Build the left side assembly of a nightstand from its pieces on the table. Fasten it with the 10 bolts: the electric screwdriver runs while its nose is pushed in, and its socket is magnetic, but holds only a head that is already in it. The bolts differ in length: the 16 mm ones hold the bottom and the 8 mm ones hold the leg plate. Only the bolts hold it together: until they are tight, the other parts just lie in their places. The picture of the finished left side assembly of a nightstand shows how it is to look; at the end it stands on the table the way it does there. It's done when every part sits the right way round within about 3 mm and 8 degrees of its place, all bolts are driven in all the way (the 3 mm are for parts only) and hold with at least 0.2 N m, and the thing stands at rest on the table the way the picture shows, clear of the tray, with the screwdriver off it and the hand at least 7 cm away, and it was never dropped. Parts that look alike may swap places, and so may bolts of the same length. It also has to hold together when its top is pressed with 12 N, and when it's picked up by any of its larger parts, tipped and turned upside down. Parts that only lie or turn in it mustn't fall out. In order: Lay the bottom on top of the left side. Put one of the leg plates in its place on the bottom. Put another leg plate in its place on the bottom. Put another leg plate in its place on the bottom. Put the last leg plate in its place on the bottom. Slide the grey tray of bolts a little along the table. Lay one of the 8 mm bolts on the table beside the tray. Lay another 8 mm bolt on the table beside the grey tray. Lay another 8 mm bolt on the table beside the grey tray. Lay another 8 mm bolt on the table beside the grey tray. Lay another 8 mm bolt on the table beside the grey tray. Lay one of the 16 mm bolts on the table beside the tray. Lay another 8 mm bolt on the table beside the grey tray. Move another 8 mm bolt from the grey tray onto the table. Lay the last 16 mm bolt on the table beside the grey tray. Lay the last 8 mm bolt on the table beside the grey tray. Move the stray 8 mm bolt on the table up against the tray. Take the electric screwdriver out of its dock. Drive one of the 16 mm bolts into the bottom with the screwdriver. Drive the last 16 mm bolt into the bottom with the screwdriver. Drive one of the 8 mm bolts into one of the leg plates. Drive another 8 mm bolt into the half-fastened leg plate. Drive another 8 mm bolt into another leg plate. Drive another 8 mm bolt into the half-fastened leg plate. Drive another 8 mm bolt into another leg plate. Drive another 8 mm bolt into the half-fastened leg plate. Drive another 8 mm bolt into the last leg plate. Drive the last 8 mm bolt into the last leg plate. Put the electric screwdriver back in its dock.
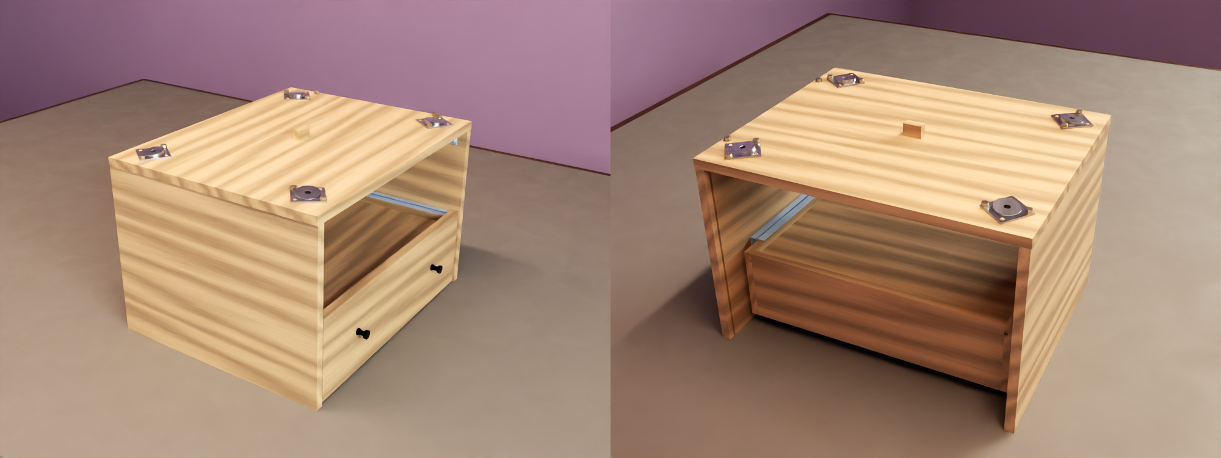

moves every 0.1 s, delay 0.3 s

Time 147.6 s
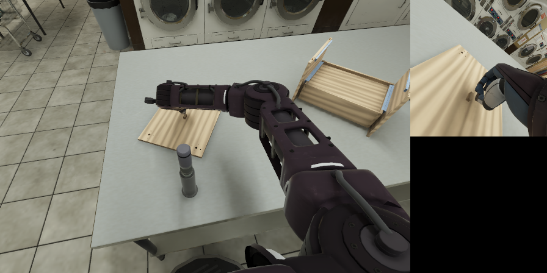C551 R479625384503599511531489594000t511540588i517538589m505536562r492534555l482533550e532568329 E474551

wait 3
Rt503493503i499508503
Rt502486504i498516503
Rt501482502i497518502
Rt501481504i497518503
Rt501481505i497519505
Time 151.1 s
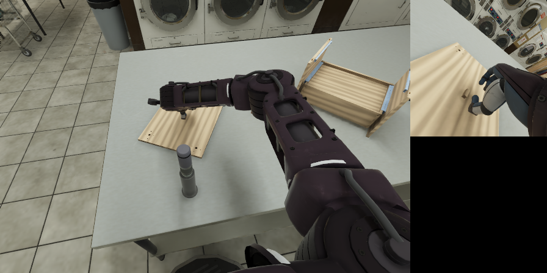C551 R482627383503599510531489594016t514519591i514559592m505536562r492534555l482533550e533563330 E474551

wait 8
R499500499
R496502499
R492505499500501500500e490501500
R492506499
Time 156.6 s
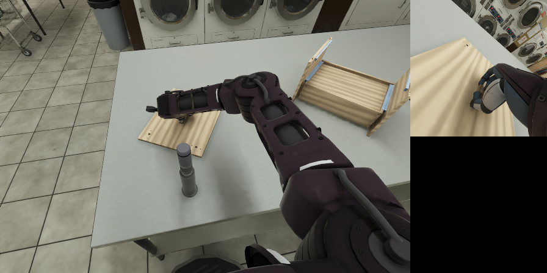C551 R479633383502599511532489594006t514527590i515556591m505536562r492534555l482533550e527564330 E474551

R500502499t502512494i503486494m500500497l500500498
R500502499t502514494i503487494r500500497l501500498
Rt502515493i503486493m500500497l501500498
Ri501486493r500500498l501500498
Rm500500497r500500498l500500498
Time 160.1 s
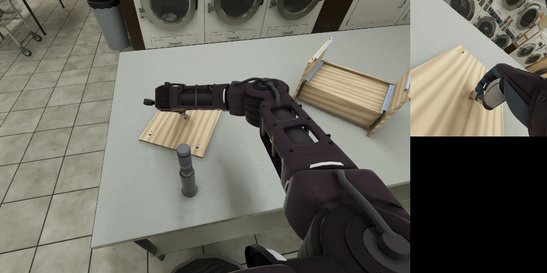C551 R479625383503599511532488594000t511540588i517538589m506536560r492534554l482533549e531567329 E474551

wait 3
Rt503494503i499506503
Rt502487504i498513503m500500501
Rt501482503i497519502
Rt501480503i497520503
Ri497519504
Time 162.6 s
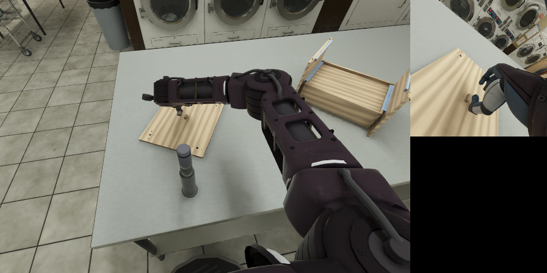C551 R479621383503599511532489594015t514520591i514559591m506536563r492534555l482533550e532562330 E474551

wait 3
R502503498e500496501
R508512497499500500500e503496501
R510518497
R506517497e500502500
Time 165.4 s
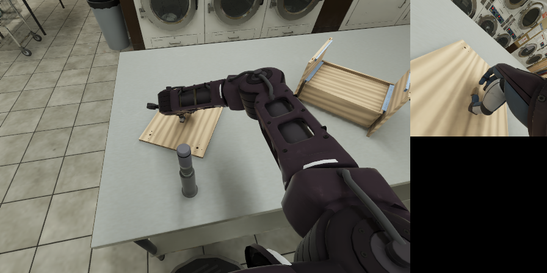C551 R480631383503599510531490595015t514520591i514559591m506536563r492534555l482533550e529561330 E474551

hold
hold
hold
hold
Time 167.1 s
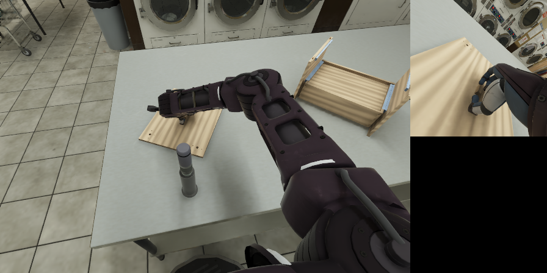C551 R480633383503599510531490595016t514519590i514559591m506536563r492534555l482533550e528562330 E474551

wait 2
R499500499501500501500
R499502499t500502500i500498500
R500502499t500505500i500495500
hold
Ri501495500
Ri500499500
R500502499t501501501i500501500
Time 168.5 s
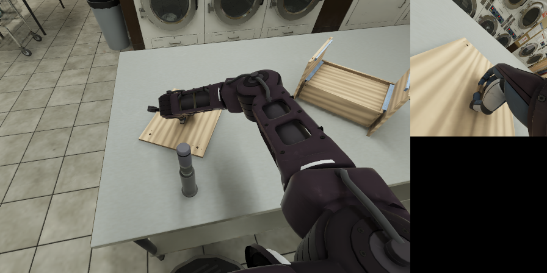C551 R480633383502599511531489594008t514525590i515555591m506536563r492534555l482533550e528563330 E474551

Rt501514495i501484492m500500497r500500498l501501498
Rt501514494r500500498
Ri501484491m500500497r500500498l500500498
Rr500500498l500500498
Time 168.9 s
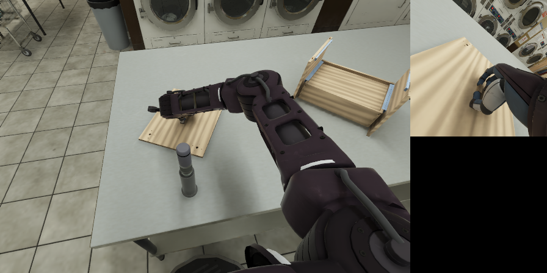C551 R480634383502599511531489594005t515526589i517553591m506536559r492534552l482533548e528563330 E474551

Rm500500497r500500498
Rr500501498l500500498
Rm500501498l500501499
Rl500501499
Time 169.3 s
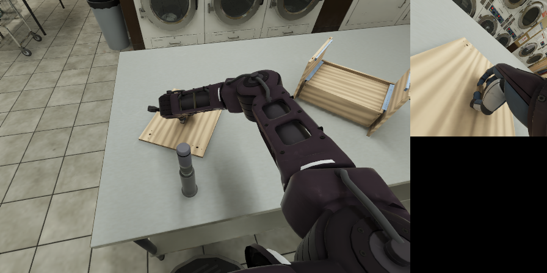C551 R480633383502599511531489594005t514526589i515553592m506536556r492534550l483533545e528563330 E474551

Rm500501499r499501499
hold
Rl499501499
hold
Rt503514494
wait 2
Re515561482
hold
R507500501t502514493i503483490
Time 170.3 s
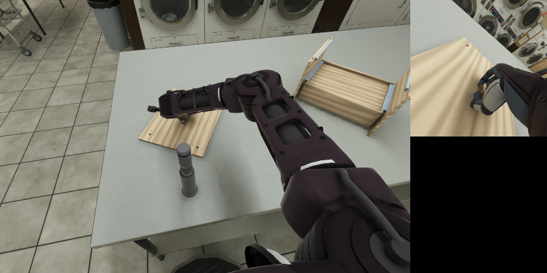C551 R480633383502599511531489594006t514526589i515553592m506538553r491536547l481535542e528563330 E474551

R508497502t502512494i502489495e505507498
R501492499t501509497i501492498e502488505
R500488498t501508497l501500500e502483507
R500483498t501510496i501492497e502480507
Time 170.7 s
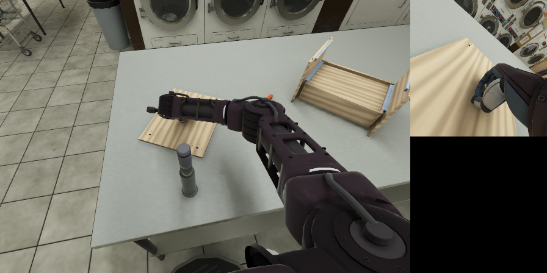C551 R479634383502599510531490595000t516534586i517542586m506538553r491536547l481535542e532578326 E474551

R500482499t503511495i502490495e502479506
R500500499t504512494i502490494e500501500
Rt503504500i500499500m500500501l500499501
Rt502501502i499503503m500500502r500500502l500499502
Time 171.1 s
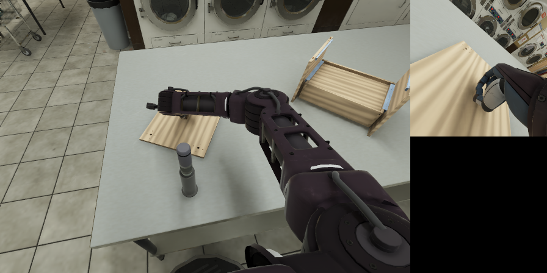C551 R480629383503599511531489594000t513537587i517538587m506538553r491536547l482535542e533571328 E474551

R499498499t502499502i499504503m500499504r500499504l500499503
Rt502497502i499505503m500499505r500499505l500499504
Rm500499506r500499505l500499504
Rl500499503
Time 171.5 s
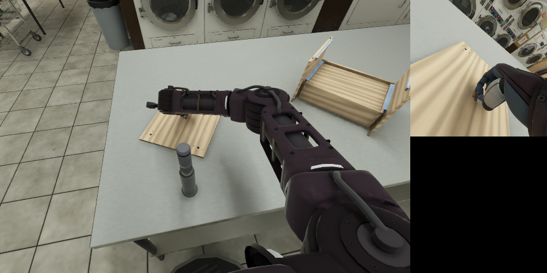C551 R480629383503599511531489594000t512539588i517537588m506538554r491536548l482535543e533571328 E474551

Rt503498502i499503502m499500503r500499502l500499502
R499498500t503499502
R498494500t503498502l500500501e498494502
R498488500i499503502m500500501r500500501e499486504
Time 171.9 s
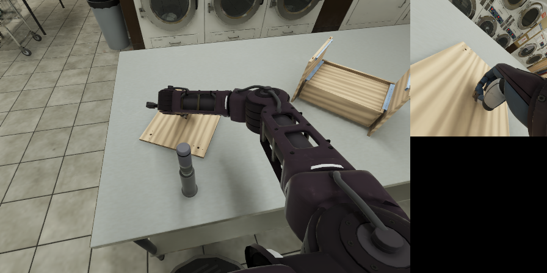C551 R480629383502599511531489594000t512539589i517539589m506536560r491534554l482533548e533571328 E474551

R499484499e500481505
R500481499e501478505
R500485498
R500492498
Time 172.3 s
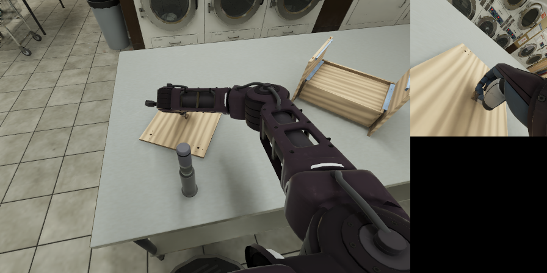C551 R479627383502599511531489594000t512539589i517539590m505536561r491534555l482533549e532569329 E474551

hold
hold
hold
hold
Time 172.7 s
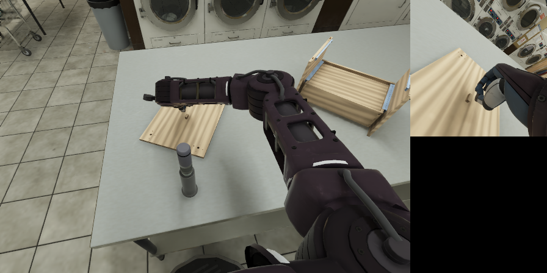C551 R479621383502599511531489594000t512539589i517539590m505536562r491534555l482533549e533563330 E474551

hold
Rt503494502i499507502
Rt502487502i498514502
Rt501482503i497519502l500500501
Rt501481503
Rt501482504i497519504
Ri497519505
Rt502494501
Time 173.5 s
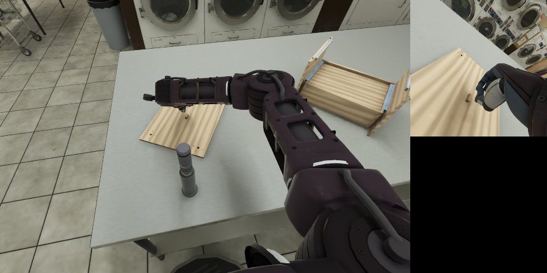C551 R479621383502599511531489594000t511538586i517540587m505536562r491534555l482533550e533563330 E474551

hold
hold
hold
hold
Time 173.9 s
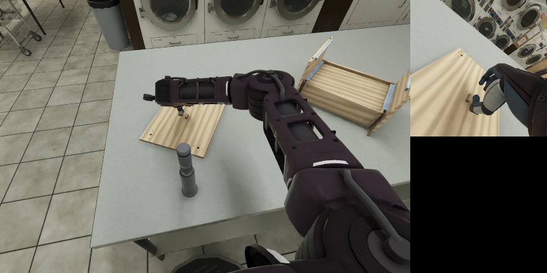C551 R479622383502599511531489594014t513521591i514559592m505536562r491534555l482533550e533563330 E474551

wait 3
R500498499
R500495499e500493501
R500492499
R499490499e500490502
R500492499
R500495499
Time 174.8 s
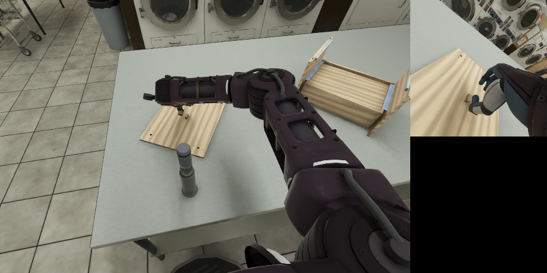C551 R480621383502599511531489594015t513520591i514559592m505536562r491534555l482533550e533562330 E474551

hold
hold
hold
hold
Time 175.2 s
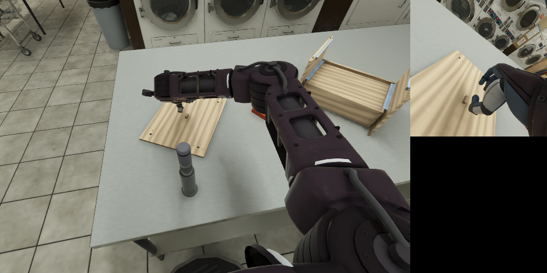C551 R480617383502599511531489594015t513520591i514559592m505536562r491534555l482533550e533558331 E474551

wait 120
R499494499e499493501
R499484499e499483502
R499476499e500476502
R500473499500498500500e503475501
R501472500500491499500e510472500
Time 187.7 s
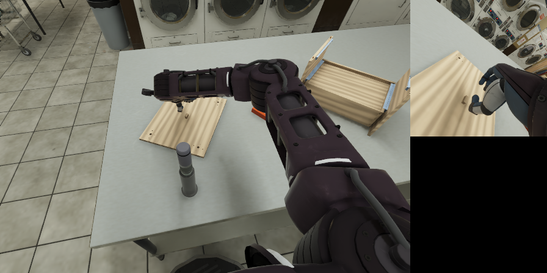C551 R479616383503599511531489594015t513520591i514559592m505536562r491534555l482533550e533557331 E474551

R502472501499481499500e518470499
R503473501498475499500
R503474500498472499500
R502473500498472500500
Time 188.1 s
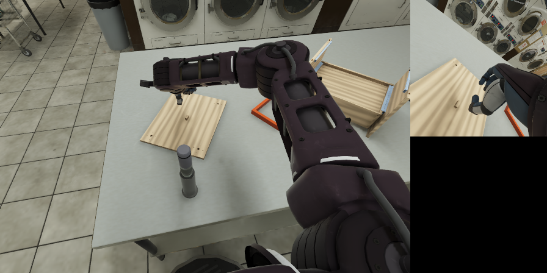C551 R480608383502599511522489597015t513520591i514559592m505536562r491534555l482533550e535550331 E474551

R501471500498472500500
R501471500498472499500e520493493
R502472501498472499500
R502473501498472499500
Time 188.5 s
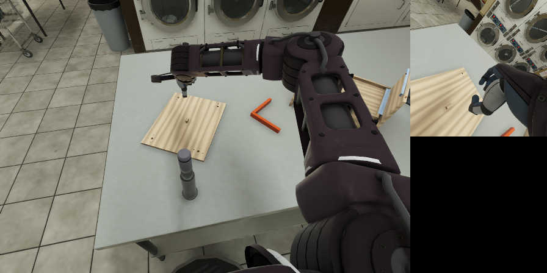C551 R481600383500600508483492598015t513520591i514559592m505536562r491534555l482533550e546545330 E474551

R502472501498472499500
R502472500498472499500
R502471501498472499500
R502471501498471499500
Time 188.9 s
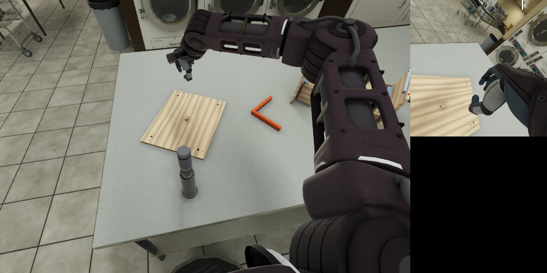C551 R481586384499600504445496583015t513520591i514559592m505536562r491534555l482533550e553539328 E474551

R501472501498471499500
R500479500499477499500
R499489499
hold
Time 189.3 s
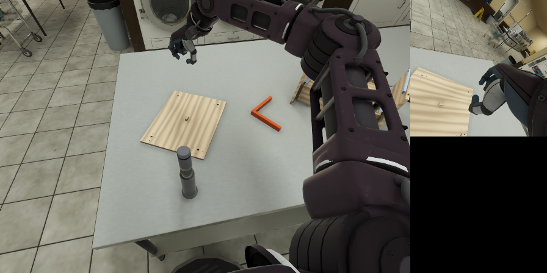C551 R483574384499600501416499555015t513520591i514559592m505536562r491534555l482533550e553537328 E474551

R500499499500500500500
hold
hold
hold
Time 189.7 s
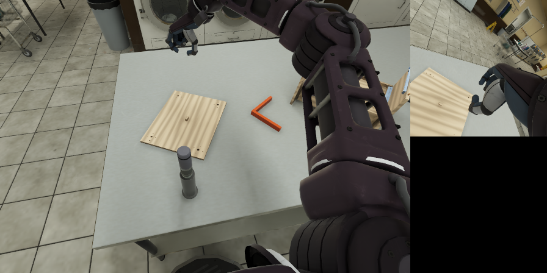C551 R483570384499600500409500541015t513520591i514559592m505536562r491534555l482533550e549537329 E474551

R500500498
B499498499
B498493498
B496486496
B493480495
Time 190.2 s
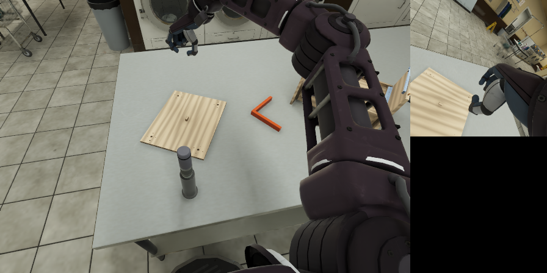C551 R483570384499600500409500541015t513520591i514559592m505536562r491534555l482533550e549537329 E474551

B490474493
B489467491
B487462489
B485458488
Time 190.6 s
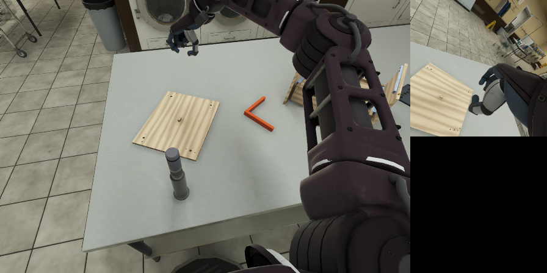C551 R484570384499600500409500542015t513520591i514559592m505536562r491534555l482533550e548537329 E474551

B484453487
B482449486
B481446485
B480442484
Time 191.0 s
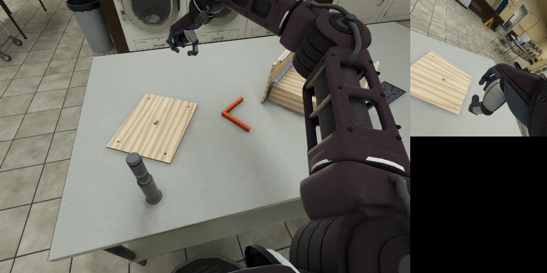C551 R483570385499600500409500542015t513520591i514559592m505536562r491534555l482533550e547537329 E474551

B479439483
B478439483
B478437483
B478438483
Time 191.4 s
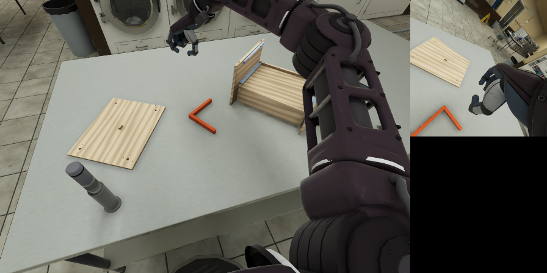C551 R483570384499600500409500541015t513520591i514559592m505536562r491534555l482533550e546537329 E474551

B478438483
B478438483
B479440483
B480443484
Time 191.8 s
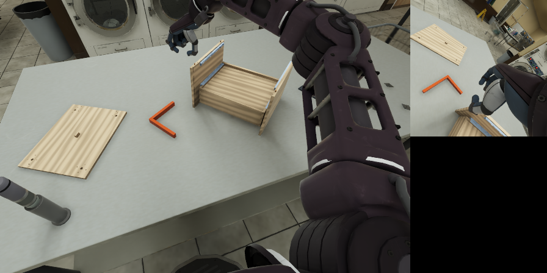C551 R483570384499600500409500541015t513520591i514559592m505536562r491534555l482533550e545537329 E474551

B481446485
B482450486
B484454487
B486459489
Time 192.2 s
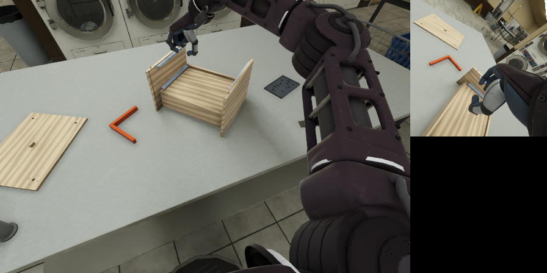C551 R483570384499600500409499541015t513520591i514559592m505536562r491534555l482533550e545537329 E474551

B488463490
B490469491
B491475493
B493482495
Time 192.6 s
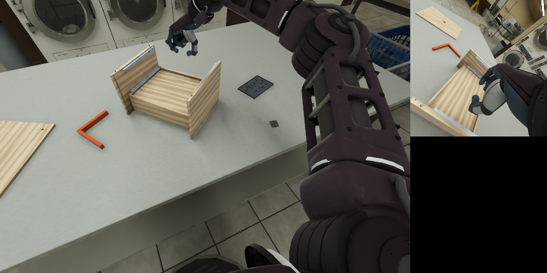C551 R483570384499600500409499541015t513520591i514559592m505536562r491534555l482533550e546537329 E474551

B496488497
B498494498
hold
hold
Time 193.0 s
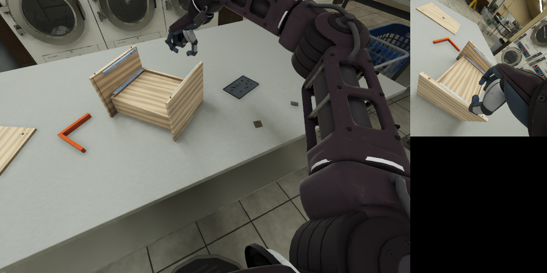C551 R483570384499600500409499541015t513520591i514559592m505536562r491534555l482533550e548537329 E474551

hold
hold
hold
hold
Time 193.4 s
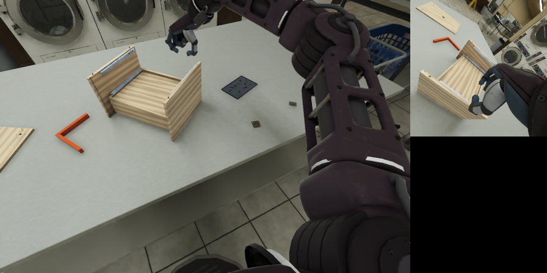C551 R483570384499600500409500541015t513520591i514559592m505536562r491534555l482533550e549537329 E474551

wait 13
Rt501497504i500505506m500500506r500500502
Rt501488512i500515513m499507523r500498514l501498507
Rt502477513i501524512m498528539r499514538l500503526
Rt501474507i503520506m498547535r498542544l497527539
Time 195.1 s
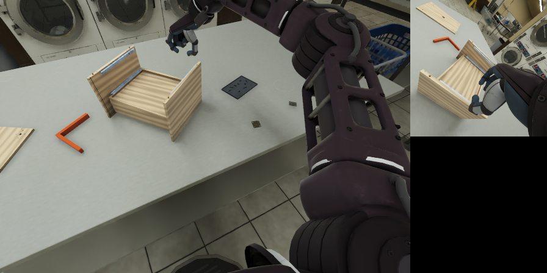C551 R483570384499600500409500541015t514520591i514559592m505536562r491534555l482533550e549537329 E474551

Rt498483501i504513499m499542518r498555529l492551528
Rm500525504r500537509l494549508
Rt498497499m501512499r500516499l499525497
Rr500508498l501509496
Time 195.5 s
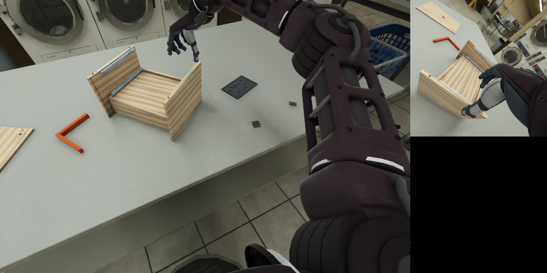C551 R483570384499600500409500541071t515495604i516586605m503571605r490559601l479546587e549537329 E474551

Rl501505497
Rm500501500
R499508500t500510501i500490500m500488500r500488500l500495502
R499523503500499499500
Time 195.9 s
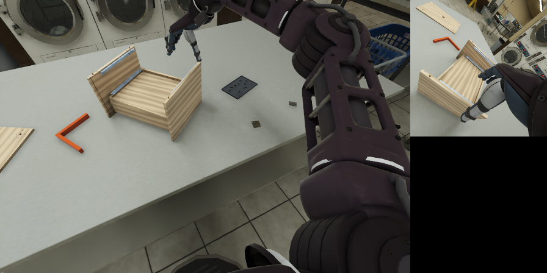C551 R483570384499600500409500541080t513490603i517586605m504589605r489588602l477584588e549537329 E474551

R499531504m500489500r500490500l499495502
R498528502t500506500
R499518499t500510501i500498500l499501500
Rt500502500i501500500
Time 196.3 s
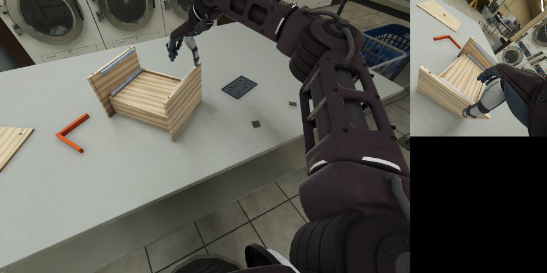C551 R483577386500600499409500541066t513499604i517576606m504578605r489578602l478577591e549539329 E474551

hold
Ri500501500
R499499499
hold
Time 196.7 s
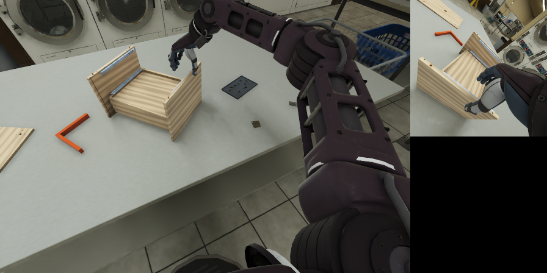C551 R483583386500600499409500541057t513505605i518575605m504576605r489576602l477577591e549544330 E474551

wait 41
R498504497
R495510496t500501500i500499500m500499500r500499500l500499500
R494514496
R495514496t500502500l500498501
R498513497t500505500i500499500m500499500r500498500
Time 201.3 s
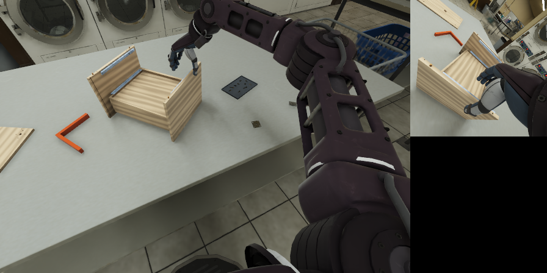C551 R482584386500600500409500541060t513503604i518576605m504576605r489576602l476577591e549544330 E474551

R500511497t500512500i500495500m500497500r500496500
R500511498t501520498i500490500m500494499r500497500l501498500
R499512499t501526496i500485499m500491499
R499509499t499492500i500502500m499500500
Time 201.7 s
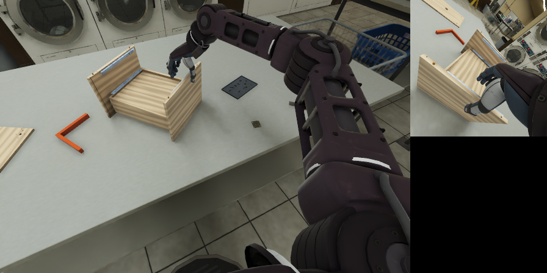C551 R481590385500600500409500541057t513505604i518575605m504575605r490575602l476576592e549547330 E474551

Re501499500
R499500499t499481501
Rt500492500
Rt500498500
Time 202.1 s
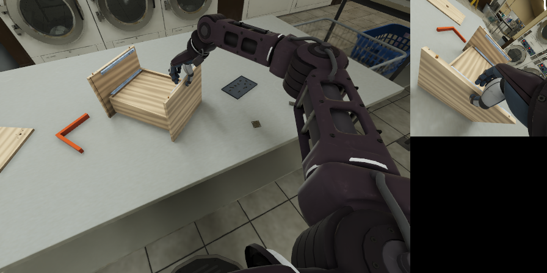C551 R481594385500600499409500541029t513523603i518563605m504568605r490572602l477573592e549549330 E474551

hold
R500499499t500502500i500499500m501499500r500499500l500499500
Rt500506500i500496500m501495500r500495500l500495500
R500499499m500495500l500495500
R500500499t500512500i500489500m500489500r500489500l500489500
Rt500511500i500488500m500488500r500488500l500489500
